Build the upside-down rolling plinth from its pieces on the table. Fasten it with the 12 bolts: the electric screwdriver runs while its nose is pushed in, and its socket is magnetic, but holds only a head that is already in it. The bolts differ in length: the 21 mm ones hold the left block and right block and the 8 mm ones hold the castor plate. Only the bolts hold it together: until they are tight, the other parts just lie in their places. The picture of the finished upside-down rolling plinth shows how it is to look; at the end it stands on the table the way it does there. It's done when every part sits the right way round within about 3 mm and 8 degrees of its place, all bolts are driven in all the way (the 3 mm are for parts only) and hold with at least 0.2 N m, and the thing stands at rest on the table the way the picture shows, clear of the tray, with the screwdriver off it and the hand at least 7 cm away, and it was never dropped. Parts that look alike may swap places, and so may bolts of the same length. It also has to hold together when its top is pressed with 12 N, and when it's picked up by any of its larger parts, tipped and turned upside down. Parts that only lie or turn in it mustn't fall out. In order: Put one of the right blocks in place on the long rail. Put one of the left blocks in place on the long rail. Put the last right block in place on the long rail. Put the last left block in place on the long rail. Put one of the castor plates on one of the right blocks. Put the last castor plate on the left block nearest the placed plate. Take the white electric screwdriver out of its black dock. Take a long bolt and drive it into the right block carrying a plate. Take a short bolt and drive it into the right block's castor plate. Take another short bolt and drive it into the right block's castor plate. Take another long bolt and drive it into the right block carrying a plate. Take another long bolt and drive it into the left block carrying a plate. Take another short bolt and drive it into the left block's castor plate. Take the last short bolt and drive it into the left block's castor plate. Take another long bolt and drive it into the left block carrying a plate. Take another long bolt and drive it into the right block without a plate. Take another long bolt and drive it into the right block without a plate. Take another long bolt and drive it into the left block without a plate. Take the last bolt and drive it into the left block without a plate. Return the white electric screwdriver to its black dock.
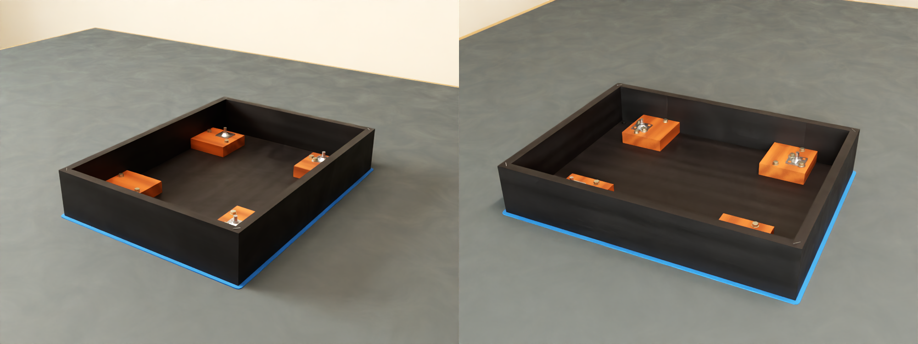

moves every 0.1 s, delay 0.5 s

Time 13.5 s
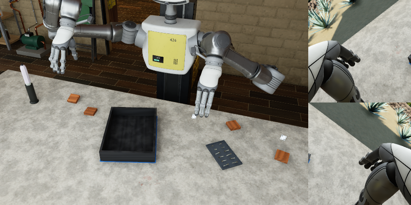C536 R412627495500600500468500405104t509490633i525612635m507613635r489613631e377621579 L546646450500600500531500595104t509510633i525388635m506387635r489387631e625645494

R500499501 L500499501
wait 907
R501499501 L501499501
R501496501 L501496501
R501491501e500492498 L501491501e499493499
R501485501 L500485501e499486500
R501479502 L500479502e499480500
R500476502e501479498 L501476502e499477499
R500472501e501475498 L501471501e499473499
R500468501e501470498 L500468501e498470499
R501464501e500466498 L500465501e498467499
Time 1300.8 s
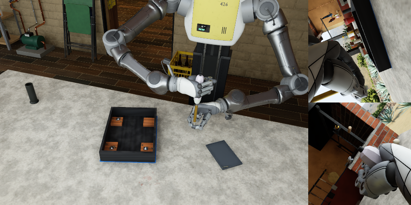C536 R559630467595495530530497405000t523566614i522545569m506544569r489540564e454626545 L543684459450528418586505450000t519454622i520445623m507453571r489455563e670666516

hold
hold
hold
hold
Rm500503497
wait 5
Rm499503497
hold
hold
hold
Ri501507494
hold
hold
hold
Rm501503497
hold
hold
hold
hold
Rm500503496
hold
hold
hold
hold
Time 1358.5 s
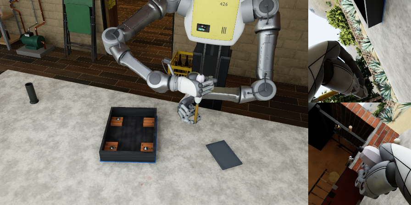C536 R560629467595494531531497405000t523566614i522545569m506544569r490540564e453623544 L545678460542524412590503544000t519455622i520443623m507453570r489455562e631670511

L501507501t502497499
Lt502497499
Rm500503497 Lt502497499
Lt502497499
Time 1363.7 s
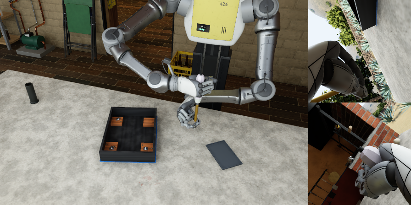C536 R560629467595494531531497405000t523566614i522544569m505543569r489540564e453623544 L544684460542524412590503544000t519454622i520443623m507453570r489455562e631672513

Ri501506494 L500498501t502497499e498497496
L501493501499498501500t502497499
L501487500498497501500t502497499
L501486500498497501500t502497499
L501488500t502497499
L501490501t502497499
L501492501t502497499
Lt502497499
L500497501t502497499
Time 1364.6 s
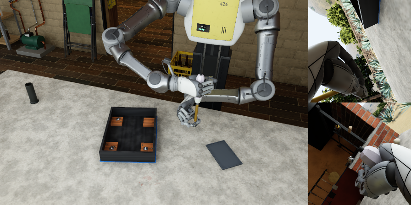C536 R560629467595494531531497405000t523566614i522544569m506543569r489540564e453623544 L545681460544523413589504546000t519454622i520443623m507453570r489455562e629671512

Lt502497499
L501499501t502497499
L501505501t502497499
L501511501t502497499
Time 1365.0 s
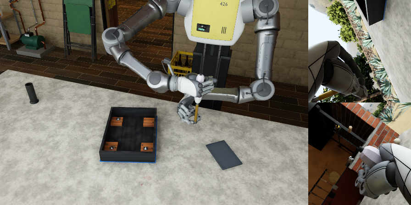C536 R560629467595494531531497405000t523566614i522544569m506543569r489540564e453623544 L545678460545523413588505547000t519454622i520443623m507453570r489455562e629671512

Rm499503497 L502514501t502497499
L502514501t502497499
Ri501507494 L502509501t502497499
Lt502497499
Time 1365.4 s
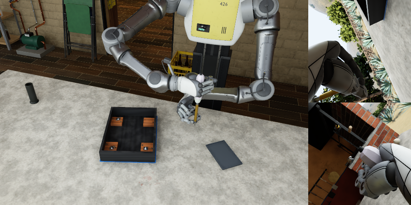C536 R560629467595494531531497405000t523566614i522544569m506543569r489540564e453622544 L544677460545523413588505547000t519454622i520443623m507453570r489455562e629671512

Lt502497499
Lt502497499
Lt502497499
Rm501503497 Lt502497499
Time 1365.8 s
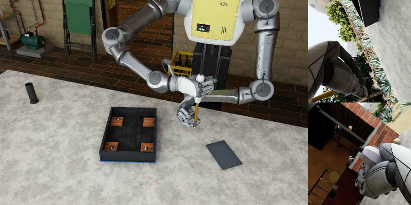C536 R560629467595494531531497405000t523566614i522544569m505543569r489540564e453623544 L545683460545522413588505547000t519454622i520443623m507453570r489455562e629672514

Rr500507494 Lt502497499
Lt502497499
Lt502497499
Lt502497499
Ri500506494 Lt502497499
Lt502497499
Lt502497499
Rr499507493 Lt502497499
Lt502497499
Lt502497499
Rm499503497 Lt502497499
Lt502497499
Lt502497499
Rm500503497 Lt502497499
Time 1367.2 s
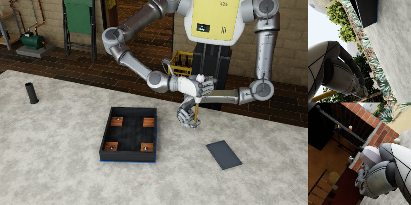C536 R560629467595494531531497405000t523566614i522545569m505544569r489540564e453623544 L545684460545522413588505547000t519454622i520443623m507453570r489455562e630672514

Lt502497499
Lt502497499
Ri501506493 Lt502497499i500503499
Lt502497499
Lt502497499
Rm501503497 Lt502497498
Lt502497498
Lt502497498
Lt502496499
Lt502496499
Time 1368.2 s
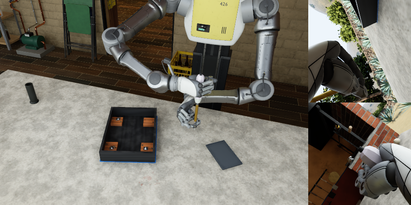C536 R560629467595494531531497405000t523566614i522545569m505544569r489540564e453623544 L545684460545522413588505547000t519454622i520443623m507453570r489455562e630672514

Lt502496499
Lt502497498
Rm500503497 Lt502497498
Lt502497498
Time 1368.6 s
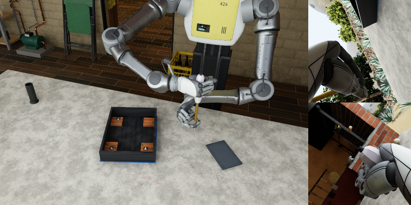C536 R560629467595494531531497405000t523566614i522545569m506544569r489540564e453623544 L545684460545522413588505547000t519455622i520443623m507453570r489455562e630672514

Ri501506494 Lt502496498
Lt502496499
Lt502496499
Rm499503496 Lt502496498
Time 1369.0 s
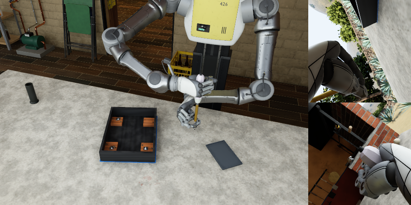C536 R560629467595494531531497405000t523566614i522545569m506544569r489540564e453623544 L545684460545522413588505547000t519455622i520443623m507453570r489455562e630672514

Lt502497498
Lt502497498
Lt502497498
Rm500503497 Lt502496499
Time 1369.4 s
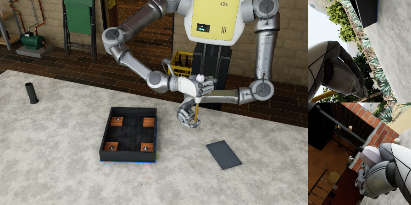C536 R560629467595494531531497405000t523566614i522545569m506544569r489540564e453623544 L545684460545522413588505547000t519454623i520443623m507453570r489455562e630672514

Lt502496499
Lt502496499
Lt502497498
Lt502497498
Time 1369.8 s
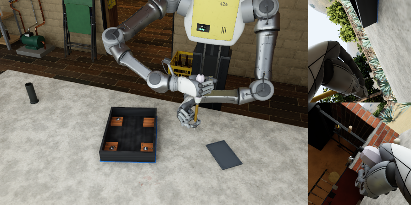C536 R560629467595494531531497405000t523566614i522545569m505543569r489540564e453623544 L545684460545522413588505547000t519455622i520443623m507453570r489455562e630672514

Lt502497498
Rm501503497 Lt502497498
Lt502496498
Lt502496499
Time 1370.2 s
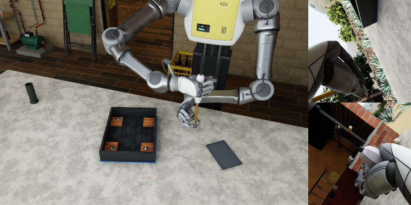C536 R560629467595494531531497405000t523566614i522545569m505543569r489540564e453623544 L545684460545522413588505547000t519454623i520443623m507453570r489455562e630672514

Lt502496499
Lt502496499
L500496501499499501500t502497498
L500490501498497502500t502497498
L500486502498497503500t502497498e493497496
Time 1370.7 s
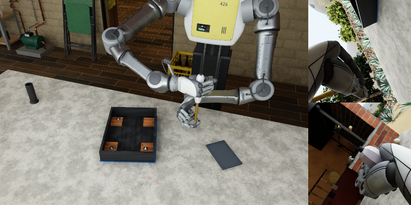C536 R560629467595494531531497405000t523566614i522545569m506544569r489540564e453623544 L545684460545522413588505547000t519455622i520443623m507453570r489455562e630672514

L500486502499498502500t502496498
Rm499503497 L500488501t502496499
L500491500500499500500t502496499
L501494500t502496498
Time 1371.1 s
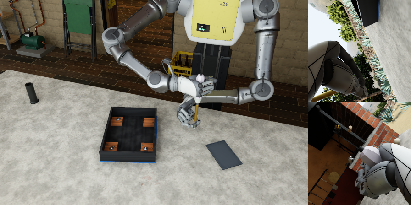C536 R560629467595494531531497405000t523566614i522545569m506544569r489540564e453623544 L545682460546522414587507548000t519455622i520443623m507453570r489455562e628672514

Lt502497498
Lt502497498
Lt502497498
L501502501t502496498
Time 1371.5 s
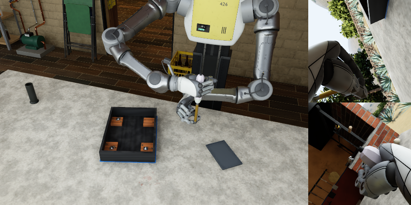C536 R560629467595494531531497405000t523566614i522545569m506544569r489540564e453623544 L544677460547522415586508550000t519454623i520443623m507453570r489455562e627671512

L501507501t502496499
Rm501503497 L501512501t502496499
L502514501t502496498
L502511501t502496498
Lt502497498
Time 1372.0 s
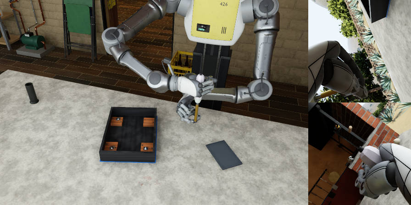C536 R560629467595494531531497405000t523566614i522545569m505544569r489540564e453623544 L544677460548522415586508550000t519455622i520443623m507453570r489455562e627671513

Lt500497499i500503499
Lt500497499
Lt500497499
Lt500497499
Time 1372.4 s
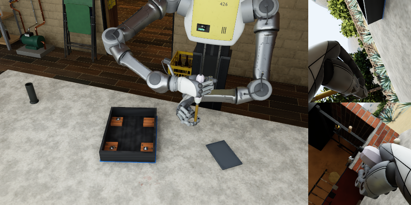C536 R560629467595494531531497405000t523566614i522545569m506544569r489540564e453623544 L545682460548522415586508551000t519454622i520443623m507453570r489455562e627672514

Lt500497499
Ri500506494 Lt500497499
Rm499503497 Lt500497499i501504498
Lt500497499
Lt500497499
Rr500506493 Lt500497499
Lt500497499
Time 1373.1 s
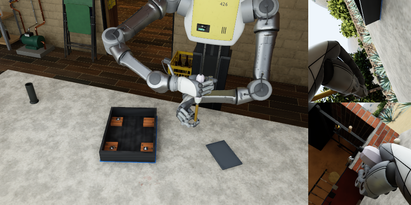C536 R560629467595494531531497405000t523566614i522545569m506544569r489540564e453623544 L545683460548522415586508550000t519453622i520444623m507453570r489455562e627672514

Lt500497499
Lt500497499
Rm501503496 Lt500497499
Lt500497499
Lt500497499
Ri501506494r499507493 Lt500497499
Lt500497499
Lt500497499
Lt500497499
Lt500497499
Rm500504497 Lt500497499
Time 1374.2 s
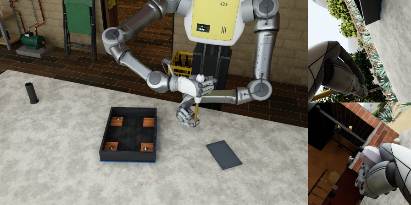C536 R560629467595494531531497405000t523566614i522545569m506543569r489540564e453623544 L545683460548522415586508550000t519453622i520444623m507453570r489455562e627672514

Lt500497499
Lt500497499
Lt500497499
Lt500497499
Lt500497499
Lt500497499
Lt500497499
Rm499503497 Lt500497499
Lt500497499
Lt500497499
Rr500507494 Lt500497499
Lt500497499
Lt500497499
Rm501503497 Lt500497499
Lt500497499
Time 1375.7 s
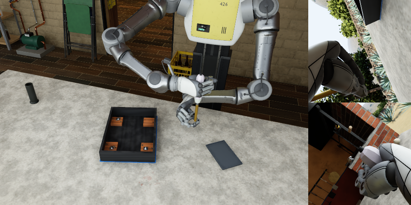C536 R560629467595494531531497405000t523566614i522545569m505544569r489540564e453623544 L545683460548522415586508550000t519453622i520444623m507453570r489455562e627672514

Lt500497499
Lt500497499
Rr499507493 Lt500497499
Lt500497499
Lt500497499
Lt500497499
Lt500497499
Rm500503496 Lt500497499
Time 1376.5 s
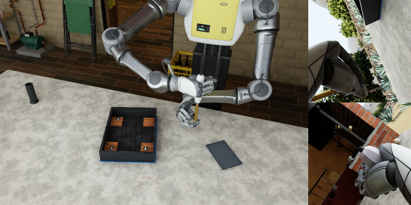C536 R560629467595494531531497405000t523566614i522545569m506544569r489540564e453623544 L545683460548522415586508550000t519453622i520444623m507453570r489455562e627672514

Lt500497499
Ri501506494 Lt500497499
Lt500497499
Lt500497499
Lt500497499
Lt500497499
Rm499503497 L500499503t500493497i501507496m500500501r500500501
L496498511t502485493i503515491m500500502
L497498519t503476487i505523484m500500501
L510501525t503475486i506524483m500499499r500499499
R499499503m500503497 L527505527t503475486m500499498r500499498
R492501508500502501500 L540509525t502479489i504520487m500499498e535508511
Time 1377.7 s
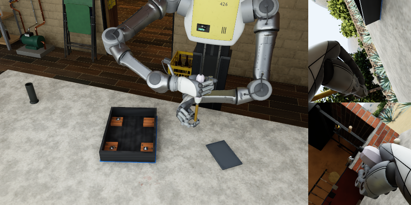C536 R560629467595494531531497405000t523566614i522545569m506543569r489540564e453623544 L545683460548522415586508550000t519453622i520444623m507453570r489455562e627672514

R482504514500504501500 L547509521501498501500t502482490i504518488
R471507520499507501500 L550506511504496503500t501489494i503512492m500500502r500501503
R463510526499508500500m501503497 L551502500508494505500t500498499i501504498m500501507r500503507e543498507
R459511529499508500500 L550498488512492507500t499507500i500495500m500501510r500502508
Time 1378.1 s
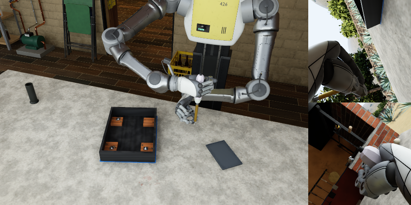C536 R560629467595494531531497405000t523566614i522545569m505544569r489540564e453623544 L545683467547522415586508550000t519452622i520444623m507453571r489455563e628674517

R457511530500508500500 L550495481514491509500t499504501i499497501r500501507
R457512530500509500500 L550494478514491510500t499506500i499495500m500500505e537491502
R458513529499509500500 L549494479514491511500i499498500
R457514529499508500500 L548494479514491511500t499506500i499495500
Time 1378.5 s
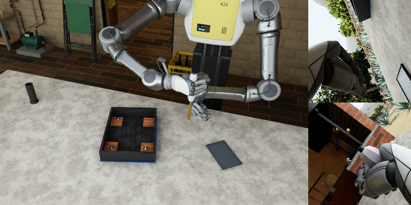C536 R550632473597495523523497403000t523566614i522545569m505544569r489540564e444626558 L566687475549528417584509553000t519452622i520445623m507452570r489455563e650677523

R457513530500508500500 L548494479513491511500t500502500i500498500e535485503
R457512530500509500500 L550494479513490512500t499504500i499496500
R461513526499508500500 L550494479512490513500i500498500
R472518518499505499500 L550494478511491513500t499505500i499495500e537479505
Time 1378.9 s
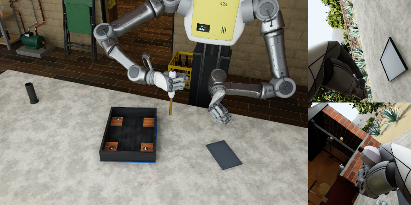C536 R532638485599495510510496401000t523566614i522545569m506544569r489540564e436629582 L587686467552551432576508564000t518458622i519440624m507453580r489456571e666673525

R484523509500502499500 L550494478511491513500t500502500i500498500
R495524503500501500500m499503497 L549494478511491513500t499505500i499495500
R500519501 L544494480509492513500t500502500i500498500
R501509501 L535495485507494510500t499504500i499496500
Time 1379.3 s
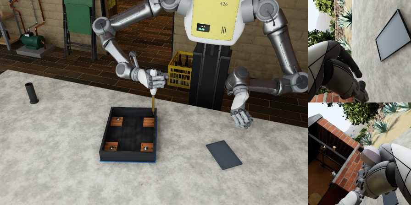C536 R515643496600495498498496400000t523566614i522545569m506544569r489540564e433627598 L605685460550569449567506574001t518462622i519437624m507453580r489456572e678668527

L525496491504496507500
R501499501 L512498496
hold
L500499501500500500500
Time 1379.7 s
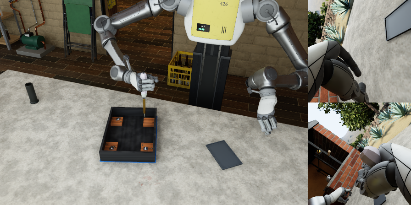C536 R507652500600494493493496400000t523566614i522545569m506544569r489540564e433629606 L626684451541586469555504583007t517466622i518433624m507453580r489456572e693659529

Rm501503497 L500499501
hold
hold
Ri500506493
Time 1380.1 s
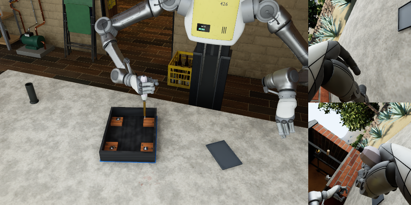C536 R507655500600494493493496400000t523566614i522545569m505544569r489540564e434631605 L636683447533592477550504587013t516470622i518429624m507453580r489456572e700654532

hold
hold
hold
hold
hold
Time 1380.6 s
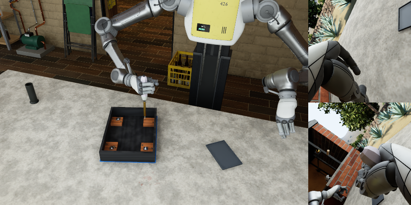C536 R507655500600494493493496400000t523566614i522545569m506544569r489540564e434631605 L636683447533592477550504587013t516470622i518429624m507453580r489456572e700654532

hold
Rm499503496
Ri501506494
hold
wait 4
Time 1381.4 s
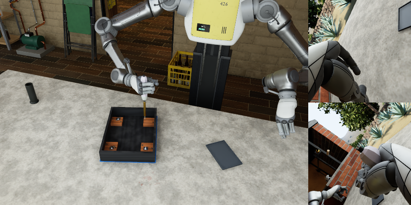C536 R507655500600494493493496400000t523566614i522545569m505544569r489540564e434631605 L636683447533592477550504587013t516470622i518429624m507453580r489456572e700654532

Rm501503497
hold
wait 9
R500501502m499503497
R500502503
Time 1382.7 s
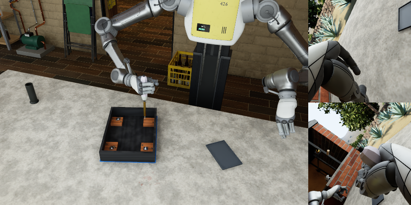C536 R507655500600494493493496400000t523566614i522545569m506544569r489540564e434631605 L636683447533592477550504587013t516470622i518429624m507453580r489456572e700654532

R500502502
Rm500503497
hold
hold
hold
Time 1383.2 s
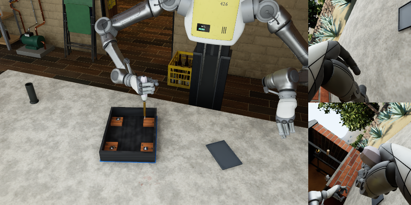C536 R507655501600494493493496400000t523566614i522545569m505544569r489540564e434631606 L636683447533592477550504587013t516470622i518429624m507453580r489456572e700654532

hold
Ri501506494
hold
Rm501503497
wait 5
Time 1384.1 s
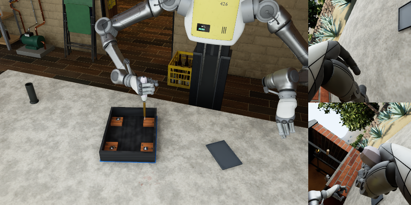C536 R507656501600494493493496400000t523566614i522545569m506544569r489540564e434631606 L636683447533592477550504587013t516470622i518429624m507453580r489456572e700654532

Rm500503497
hold
hold
hold
hold
Rm499503497
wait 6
Rm501503497
hold
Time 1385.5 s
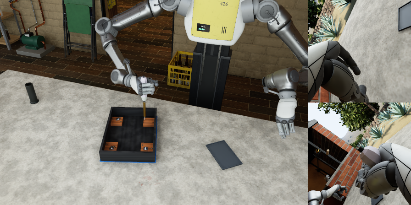C536 R507656501600494493493496400000t523566614i522545569m505544569r489540564e434631606 L636683447533592477550504587013t516470622i518429624m507453580r489456572e700654532

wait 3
R501499502
R501500502
R501501501
R501502501
